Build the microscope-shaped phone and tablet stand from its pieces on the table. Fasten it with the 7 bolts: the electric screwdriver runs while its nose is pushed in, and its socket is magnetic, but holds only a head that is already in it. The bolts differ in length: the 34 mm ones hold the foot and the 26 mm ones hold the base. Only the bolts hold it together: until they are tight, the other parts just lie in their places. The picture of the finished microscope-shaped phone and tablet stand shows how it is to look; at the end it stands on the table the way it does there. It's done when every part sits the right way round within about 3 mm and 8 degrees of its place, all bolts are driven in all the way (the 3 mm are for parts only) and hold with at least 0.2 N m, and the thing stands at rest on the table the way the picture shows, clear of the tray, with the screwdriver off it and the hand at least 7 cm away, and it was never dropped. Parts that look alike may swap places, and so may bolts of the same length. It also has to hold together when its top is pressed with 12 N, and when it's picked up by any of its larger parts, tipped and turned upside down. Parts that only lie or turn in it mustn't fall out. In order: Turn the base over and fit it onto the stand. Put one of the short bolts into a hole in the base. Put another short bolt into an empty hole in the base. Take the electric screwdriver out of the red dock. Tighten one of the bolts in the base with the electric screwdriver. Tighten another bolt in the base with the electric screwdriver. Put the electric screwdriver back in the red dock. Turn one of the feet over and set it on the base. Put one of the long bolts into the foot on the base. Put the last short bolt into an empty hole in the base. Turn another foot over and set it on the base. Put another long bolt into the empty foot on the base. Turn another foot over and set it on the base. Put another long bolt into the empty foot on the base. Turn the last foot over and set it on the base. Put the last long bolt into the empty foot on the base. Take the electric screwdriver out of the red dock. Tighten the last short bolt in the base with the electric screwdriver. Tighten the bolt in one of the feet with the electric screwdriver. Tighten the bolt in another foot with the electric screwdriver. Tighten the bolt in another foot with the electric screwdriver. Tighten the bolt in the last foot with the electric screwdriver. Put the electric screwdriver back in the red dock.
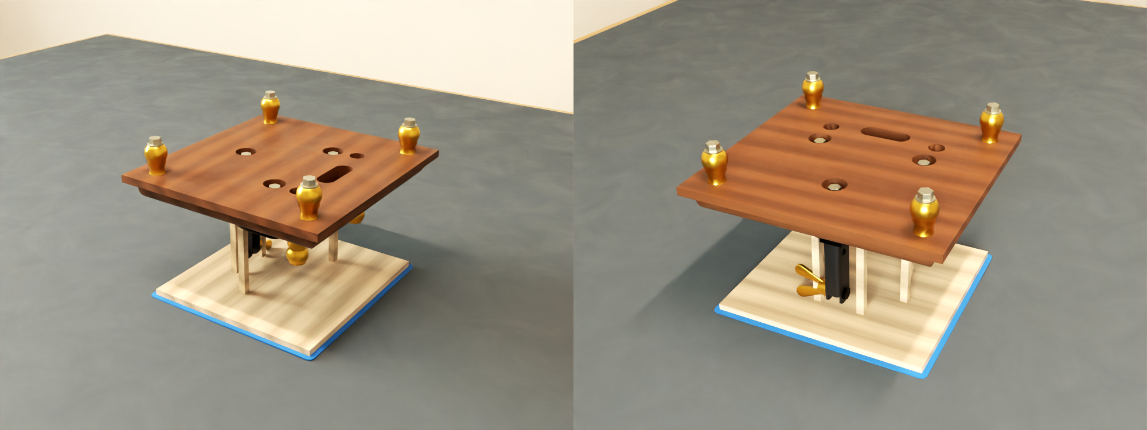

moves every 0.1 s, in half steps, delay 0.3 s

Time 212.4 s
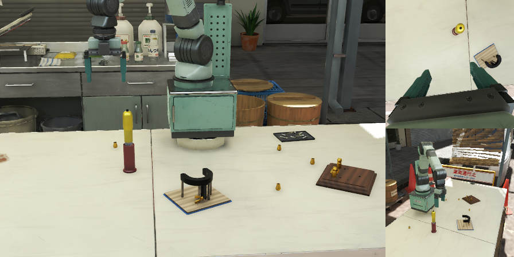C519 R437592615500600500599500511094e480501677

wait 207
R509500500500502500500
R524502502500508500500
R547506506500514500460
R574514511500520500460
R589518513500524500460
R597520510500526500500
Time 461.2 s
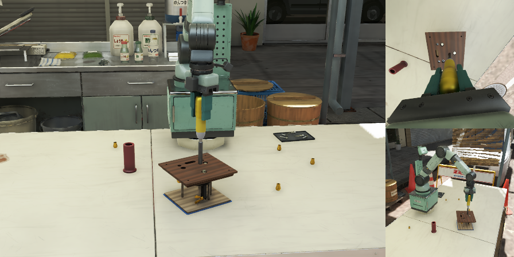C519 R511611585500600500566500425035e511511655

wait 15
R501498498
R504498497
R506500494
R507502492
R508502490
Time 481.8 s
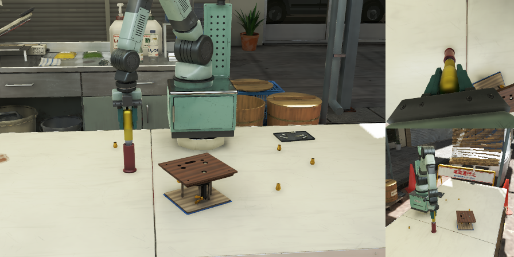C519 R449638638500600500598500519035e474508668

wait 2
R500502500
R502504501
R502506501
R499506502
R500498500
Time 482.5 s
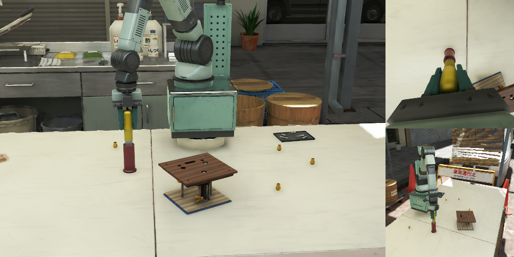C519 R449639638500600500598500519035e474508667

hold
hold
R500498500
hold
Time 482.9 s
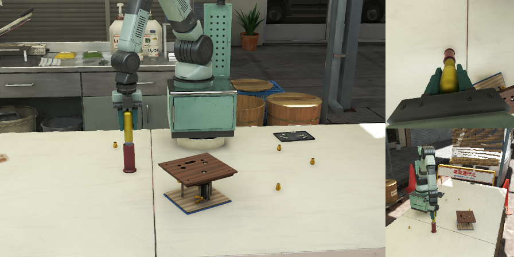C519 R449639639500600500598500519035e474508667

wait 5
R500500500
R500502500
R500504500
R500504500500498500500
R500502500
R500500500500500500500
hold
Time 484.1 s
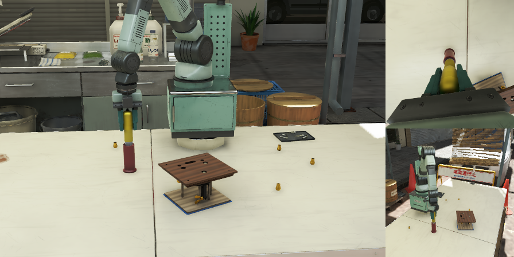C519 R449640639500600500598500519035e474509667

hold
R500502500
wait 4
Re491502504
hold
R500504500500500500521
hold
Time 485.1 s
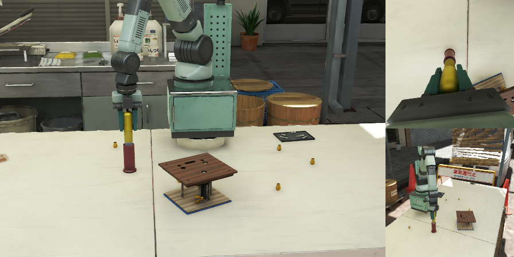C519 R449640639500600500598500520035e473509666

hold
hold
hold
hold
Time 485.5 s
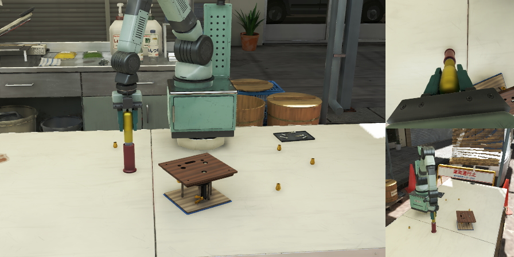C519 R449640639500600500598500520043e473509667

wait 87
R500498500
R500488500
R500476500
R502456501
R504434500
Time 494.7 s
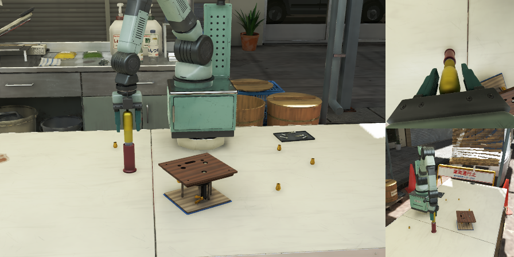C519 R449641639500600500598500520056e472509667

R510422499500502500500
R518418496500504500488
R536434493500510500500
R555454487500516500500
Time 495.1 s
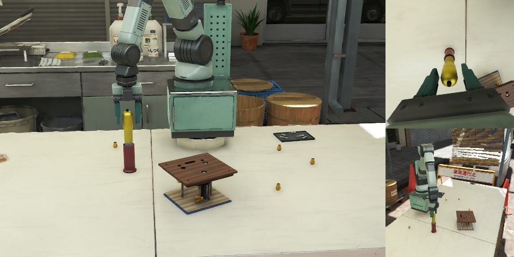C519 R449631639500600500598500520056e477504673

R575478480501518498500
R590494474501520498500
R593510476500518500500
R590522479500518500500
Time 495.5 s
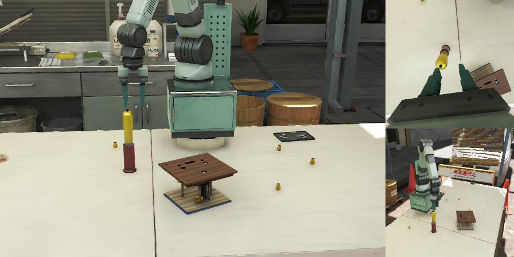C519 R456617637499600500599501513044e487498682

R589532481500518500500
R590538479500516500500
R587542480500514500500
R582542479498514499500
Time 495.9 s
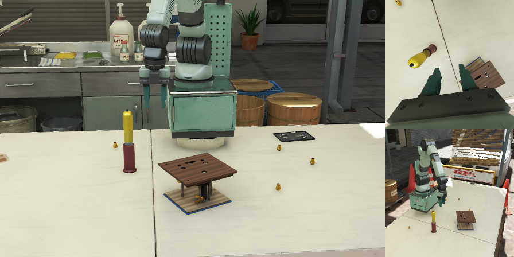C519 R475619632499600500600501499044e494497681

R584544480499514497500
R587548480501514498500
R585550479500514500500
R581550481498514499500
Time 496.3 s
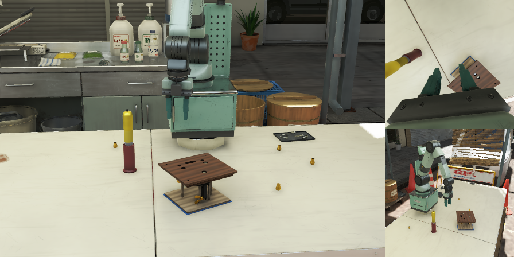C519 R494627628499600500599501488044e501500672

R581552481498514499500
R583554482500514500500
R584556480500514500500
R581554481500514500500
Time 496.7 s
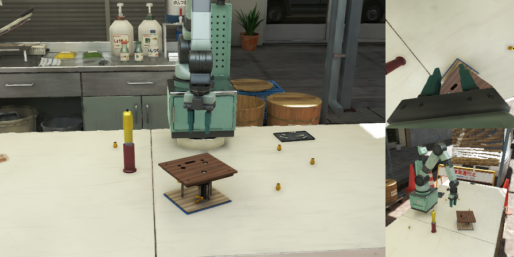C519 R512638624499600500597501477044e511506661

R582552479499516497500
R582552479499516497500
R581550478500516500500
R580548480500516500500
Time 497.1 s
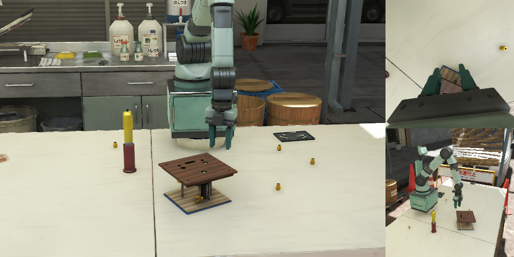C519 R529649620499600500595501467044e525516652

R577542481498516499500
R574536482498518499500
R562526484500516500500
R541516488500510500500
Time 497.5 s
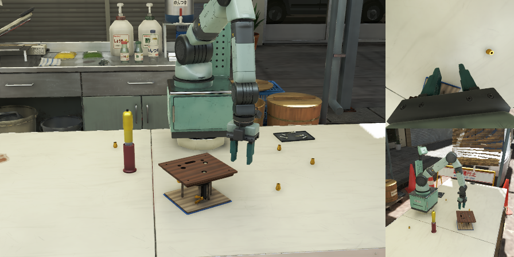C519 R547660616499600501590501456044e538527647

R524508493498506499500
R514504496498504499500
R507502499
hold
